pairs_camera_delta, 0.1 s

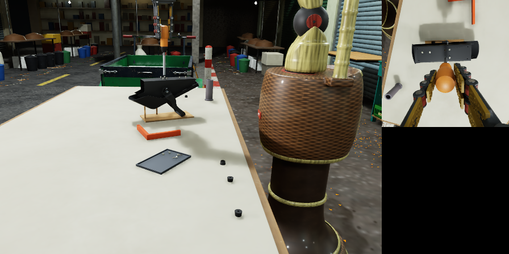R -112 -390 1304, -1 95 31, -93 11 -36, 36. Base. Camera 400, 1 -95 -31

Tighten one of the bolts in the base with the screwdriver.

position x=+1 y=+2 z=+1 grip=-16 | base forward=+0 left=+0 turn_left=+0.0
